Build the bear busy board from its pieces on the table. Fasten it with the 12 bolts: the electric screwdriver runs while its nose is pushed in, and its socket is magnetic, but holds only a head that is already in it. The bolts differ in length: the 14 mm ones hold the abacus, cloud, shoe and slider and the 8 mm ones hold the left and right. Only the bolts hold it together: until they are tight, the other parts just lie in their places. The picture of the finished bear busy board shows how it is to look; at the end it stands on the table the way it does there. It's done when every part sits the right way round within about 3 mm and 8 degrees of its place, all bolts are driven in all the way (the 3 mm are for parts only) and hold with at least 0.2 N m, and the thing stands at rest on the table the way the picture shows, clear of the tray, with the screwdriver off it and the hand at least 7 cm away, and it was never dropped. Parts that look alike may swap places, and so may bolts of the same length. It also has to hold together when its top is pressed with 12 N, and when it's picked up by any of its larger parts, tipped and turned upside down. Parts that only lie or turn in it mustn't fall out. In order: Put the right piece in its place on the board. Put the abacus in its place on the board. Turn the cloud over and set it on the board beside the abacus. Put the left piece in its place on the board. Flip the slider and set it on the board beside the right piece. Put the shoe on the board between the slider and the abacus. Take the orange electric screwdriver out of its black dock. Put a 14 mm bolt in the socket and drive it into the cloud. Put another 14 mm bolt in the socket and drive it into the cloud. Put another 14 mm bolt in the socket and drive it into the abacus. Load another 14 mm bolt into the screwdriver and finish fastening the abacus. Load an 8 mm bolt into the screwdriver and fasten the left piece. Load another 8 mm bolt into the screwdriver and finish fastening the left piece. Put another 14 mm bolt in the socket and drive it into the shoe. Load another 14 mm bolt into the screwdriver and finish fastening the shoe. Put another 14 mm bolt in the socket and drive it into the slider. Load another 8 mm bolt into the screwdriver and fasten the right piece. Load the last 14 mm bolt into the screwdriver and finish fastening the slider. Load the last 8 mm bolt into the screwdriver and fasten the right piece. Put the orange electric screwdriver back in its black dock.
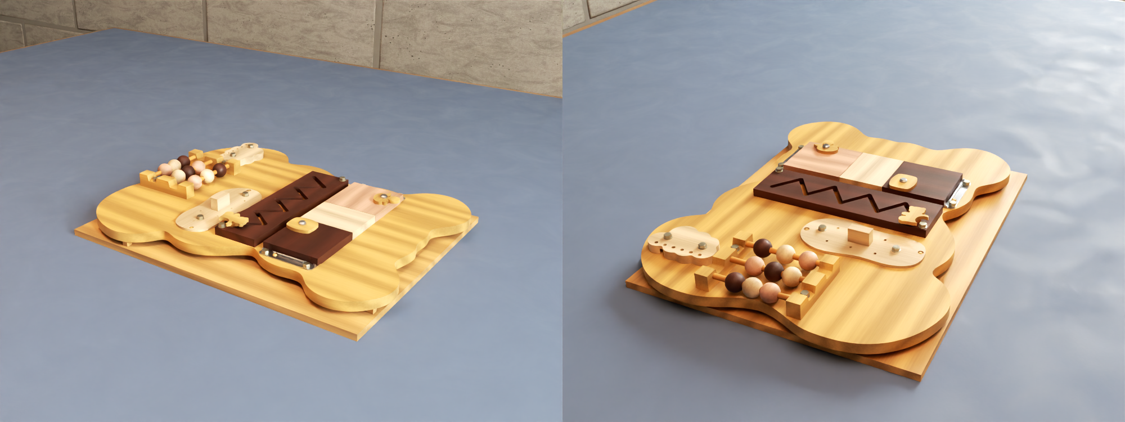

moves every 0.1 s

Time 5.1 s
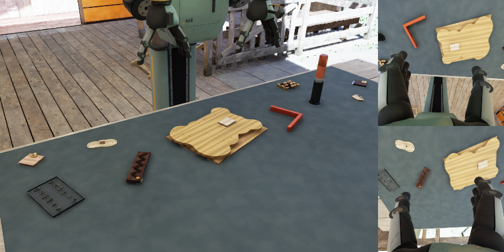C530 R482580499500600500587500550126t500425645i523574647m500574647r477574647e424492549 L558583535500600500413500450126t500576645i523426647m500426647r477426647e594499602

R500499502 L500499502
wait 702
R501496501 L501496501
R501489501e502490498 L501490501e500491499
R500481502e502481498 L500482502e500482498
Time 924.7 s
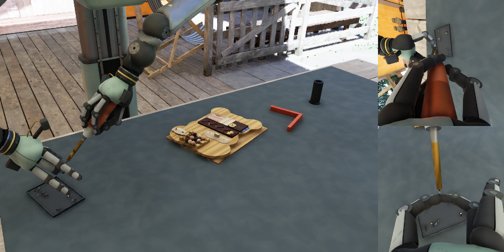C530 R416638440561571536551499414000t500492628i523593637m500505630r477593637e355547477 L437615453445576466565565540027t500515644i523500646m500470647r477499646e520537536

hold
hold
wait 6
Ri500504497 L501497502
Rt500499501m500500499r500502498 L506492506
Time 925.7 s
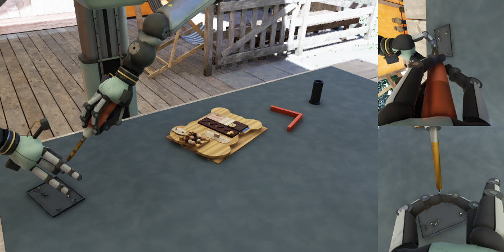C530 R416638440561571536551499414000t500492628i523594637m500505630r477593637e355547477 L437615453445576466565565540027t500515644i523500646m500470647r477499646e520537536

Rt500497501i500504497m500504501r500506495 L513486512
R501498503t500494501i500504496m500506501r500509493 L521485521500500498500
Ri500504496m500506501r500508493 L528488529501500496500
R500502498496500504500r500505496 L532493536502500495500
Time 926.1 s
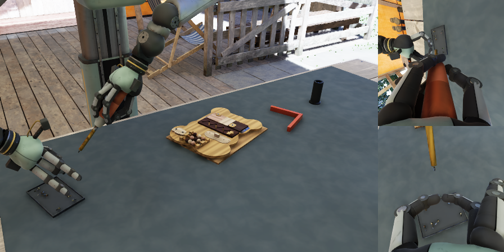C530 R416637440561571536551499414004t500488629i523596634m500510631r477602630e355547477 L446610461447578466567562540027t500515644i523500646m500470647r477499646e531534541

R498506491490500510500i500508493 L534497538503500495500e530490520
R496509483484499516500r500503498 L535498540503500495500
R495511478481499521500i500507494r500501499 L533498540503500495500
R496513475479499523500i500502498 L534499540503500494500e526490524
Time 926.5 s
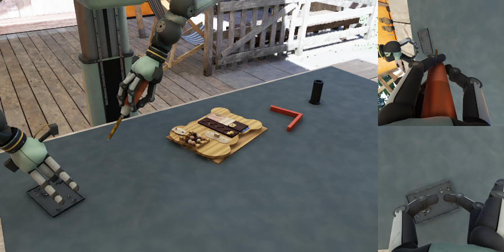C530 R414642432543588520553494416007t500487629i523603629m500512631r477602630e352545477 L461609477454583469571556543027t500515644i523500646m500470647r477499646e545531552

R498514476479499522500r500501499 L533499538503500494500
R498517483484499518500 L532499537502500495500e521489524
R498520490490499512500 L530499537502500495500r500499500
R498521495494500506500 L531499538503500494500
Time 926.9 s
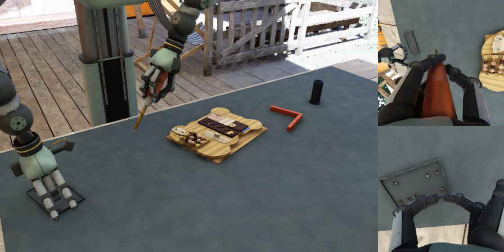C530 R412651423518598500557489418007t500487629i523603629m500512631r477601630e358546476 L475609493461588471575548545027t500515644i523500646m500470647r477499646e556526564

R500520499 L531499539503500494500
R500513501499500501500 L532498539503500495500
L533498538503500495500e516489530
L533497537503500494500
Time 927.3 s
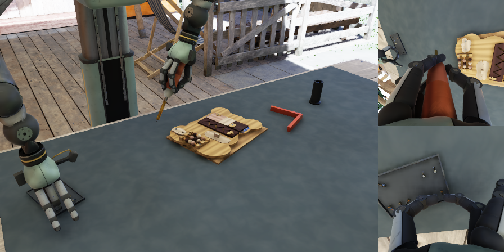C530 R412657422516599497557489419007t500487629i523603629m500512631r477601630e361549476 L490609510469592475579540547027t500515644i523500646m500470647r477499646e564522577

L533496536503500494500
L532496537503500495500
L531498538502499495500e510491536
Re504499499 L533498538502499494500
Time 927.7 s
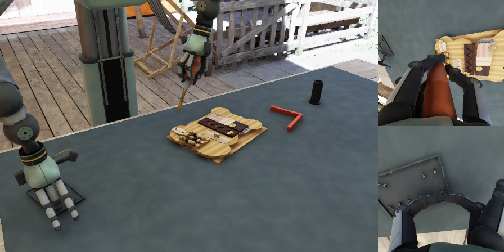C530 R412657422516599497557489419007t500487629i523603629m500512631r477601630e360550476 L504609525477595478582532548027t500515644i523500646m500470647r477499646e570518593

L536497538503500494500
L535498536503500495500
L531503536503500495500
L525506530502500495500
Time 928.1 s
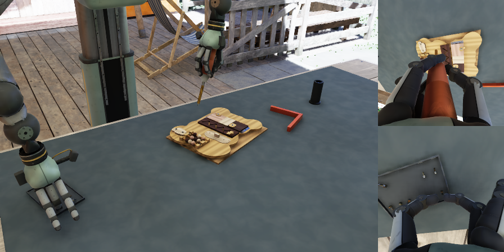C530 R412656423515599497557489419007t500487629i523603629m500512631r477601630e361549476 L520609541484597481584523550027t500515644i523500646m500470647r477499646e572515612

L517512522502500497500
L510519515502500498500
L505524508
L502525504
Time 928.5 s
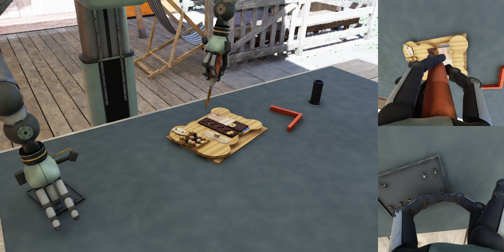C530 R412656423515599497557489419007t500487629i523603629m500512631r477601630e361549476 L525617548488598483584519550027t500515644i523500646m500470647r477499646e571519617

L500522502
L499513502
hold
hold
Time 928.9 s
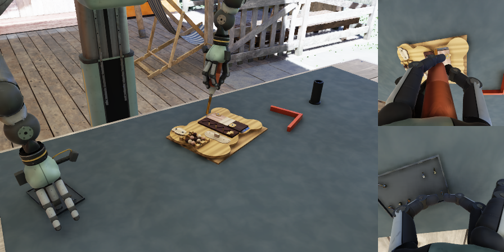C530 R412656423515599497557489419007t500487629i523603629m500512631r477601630e361549476 L526624548488598484584519550027t500515644i523500646m500470647r477499646e571522617

hold
hold
hold
hold
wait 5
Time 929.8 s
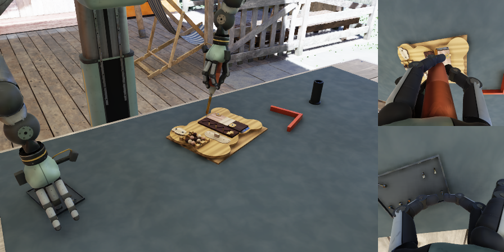C530 R412656423515599497557489419007t500487629i523603629m500512631r477601630e361549476 L526624548488598483584519550027t500515644i523500646m500470647r477499646e571521617

hold
hold
hold
hold
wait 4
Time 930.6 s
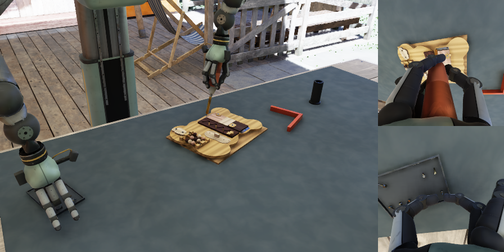C530 R412656423515599497557489419007t500487629i523603629m500512631r477601630e361549476 L526624548488598483584519550027t500515644i523500646m500470647r477499646e571521617

hold
hold
hold
hold
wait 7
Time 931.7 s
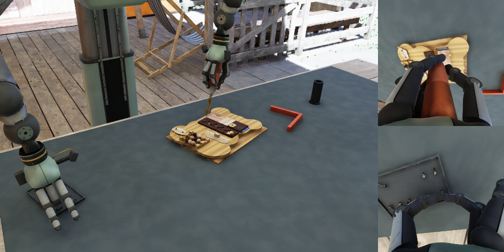C530 R412656423515599497557489419007t500487629i523603629m500512631r477601630e361549476 L526624548488598483584519550027t500515644i523500646m500470647r477499646e571521617

hold
hold
hold
hold
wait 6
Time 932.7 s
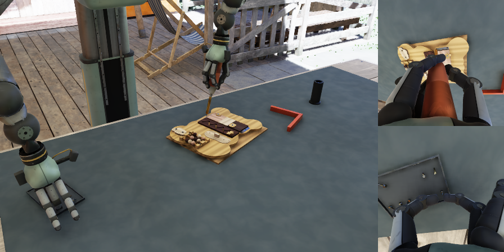C530 R412656423515599497557489419007t500487629i523603629m500512631r477601630e361549476 L526624548488598483584519550027t500515644i523500646m500470647r477499646e571521617

hold
hold
hold
hold
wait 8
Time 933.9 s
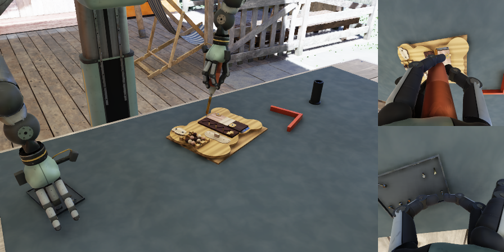C530 R412656423515599497557489419007t500487629i523603629m500512631r477601630e361549476 L526624548488598483584519550027t500515644i523500646m500470647r477499646e571521617

hold
hold
hold
hold
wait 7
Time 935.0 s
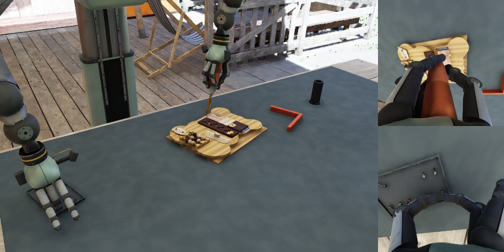C530 R412656423515599497557489419007t500487629i523603629m500512631r477601630e361549476 L526624548488598483584519550027t500515644i523500646m500470647r477499646e571521617

hold
hold
hold
hold
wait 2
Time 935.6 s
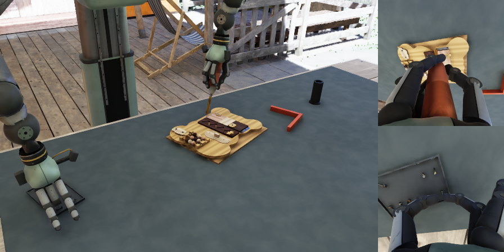C530 R412656423515599497557489419007t500487629i523603629m500512631r477601630e361549476 L526624548488598483584519550027t500515644i523500646m500470647r477499646e571521617

hold
hold
hold
hold
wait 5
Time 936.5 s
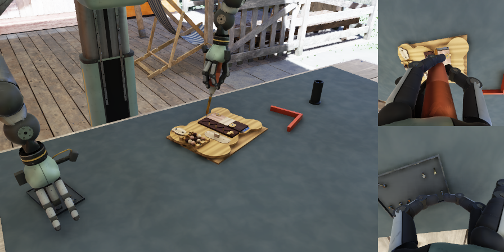C530 R412656423515599497557489419007t500487629i523603629m500512631r477601630e361549476 L526624548488598483584519550027t500515644i523500646m500470647r477499646e571521617

hold
hold
hold
hold
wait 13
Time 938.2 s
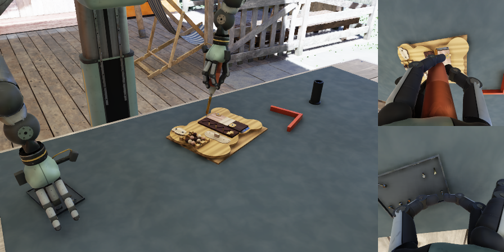C530 R412656423515599497557489419007t500487629i523603629m500512631r477601630e361549476 L526624548488598483584519550027t500515644i523500646m500470647r477499646e571521617

hold
hold
hold
hold
L499500501
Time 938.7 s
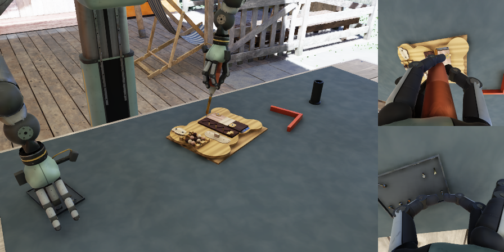C530 R412656423515599497557489419007t500487629i523603629m500512631r477601630e361549476 L526624548488598483584519550027t500515644i523500646m500470647r477499646e571521617

L499503502
L500504502500500499500
L500502501
L500500500
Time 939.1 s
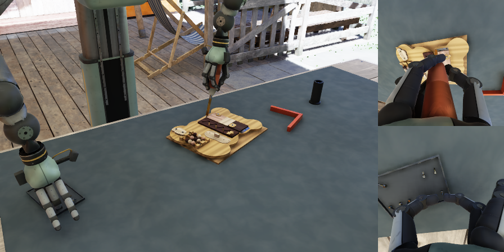C530 R412656423515599497557489419007t500487629i523603629m500512631r477601630e361549476 L526626548489598483585518550027t500515644i523500646m500470647r477499646e571522616

L499499500500500499500
L498498498502500498500
L496497496504500496500
L495497495505500495500
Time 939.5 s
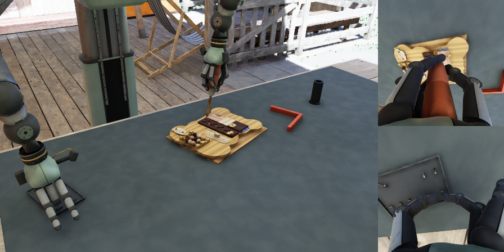C530 R412656423515599497557489419007t500487629i523603629m500512631r477601630e361549476 L525626547493599487585513551027t500515644i523500646m500470647r477499646e571522611

L493497494506500494500
L492497493507500494500
L492496494507500493500
L491496494507500493500e491496455
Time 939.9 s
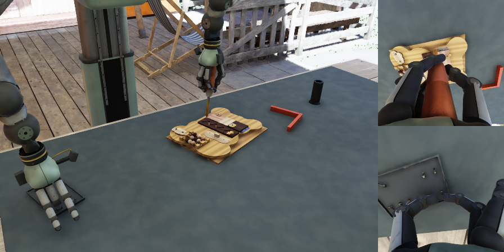C530 R412656422515599497557489419007t500487629i523603629m500512631r477601630e361549476 L522625544502600497586500551027t500515644i523500646m500470647r477499646e569523594

L491497493506500494500e488493454
Re502502500 L494498495505500495500
L497498498
hold
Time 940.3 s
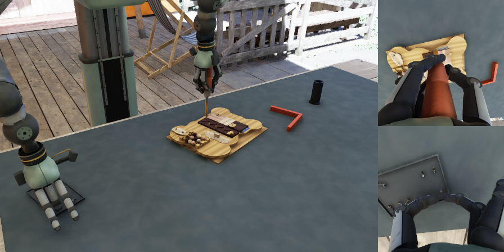C530 R412656422516599497557489419007t500487629i523603629m500512631r477601630e360549476 L519624542508600503586491551027t500515644i523500646m500470647r477499646e565520580

hold
hold
L500500502
hold
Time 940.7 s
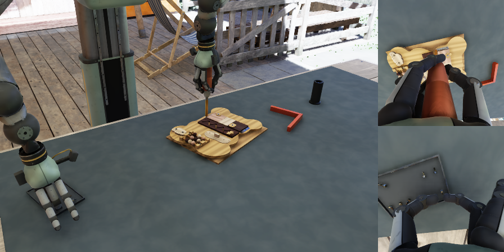C530 R412656423516599497557489419007t500487629i523603629m500512631r477601630e360549476 L519624542508600503586492551027t500515644i523500646m500470647r477499646e565520580

R500499501
hold
hold
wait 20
L500499501
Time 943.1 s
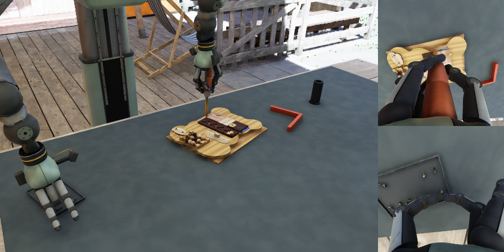C530 R412657422516599497557489419007t500487629i523603629m500512631r477601630e361549476 L519624542508600503586492551027t500515644i523500646m500470647r477499646e565520580

L500498501
L500496501
L500494501e499494497
L502495503497500502500
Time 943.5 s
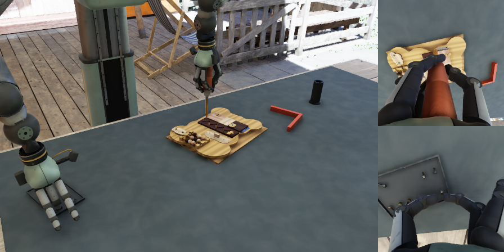C530 R412657422516599497557489419007t500487629i523603629m500512631r477601630e360549476 L520623542508600503586492551027t500515644i523500646m500470647r477499646e565519580

L506497508494500506500
L510499511491500508500
L511501512491500509500
L510501512491500509500
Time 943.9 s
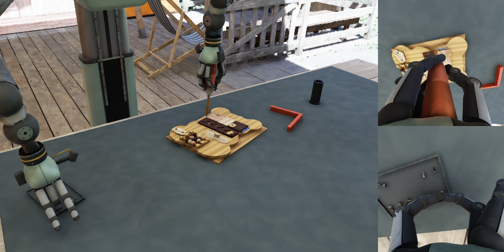C530 R412656423516599497557489419007t500487629i523603629m500512631r477601630e360550476 L523624545497600493586506551027t500515644i523500646m500470647r477499646e571519599

L508500510491500508500e503500553
L505500507493500506500
L503500504
hold
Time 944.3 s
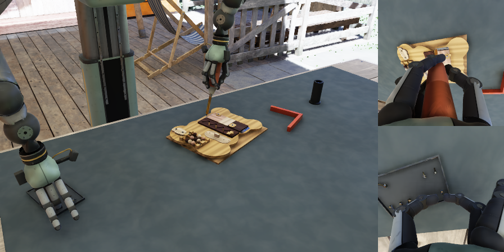C530 R412656423515599497557489419007t500487629i523603629m500512631r477601630e361548476 L526624548489598483585518550027t500515644i523500646m500470647r477499646e571520615

hold
hold
hold
hold
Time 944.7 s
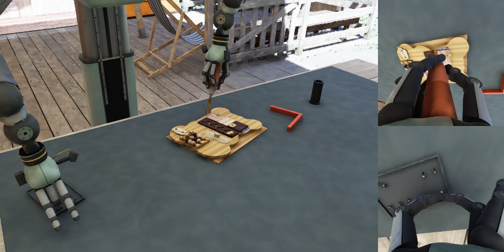C530 R412656422515599497557489419007t500487629i523603629m500512631r477601630e361548476 L526624548489598483585518550027t500515644i523500646m500470647r477499646e571520615

hold
hold
hold
hold
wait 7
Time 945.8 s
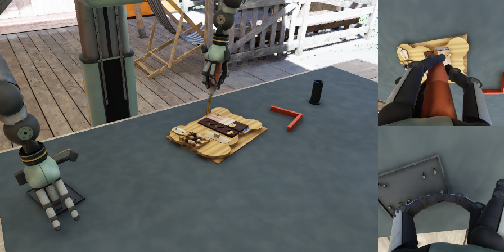C530 R412656423515599497557489419007t500487629i523603629m500512631r477601630e361548476 L526624548489598483585518550027t500515644i523500646m500470647r477499646e571520615

hold
hold
hold
hold
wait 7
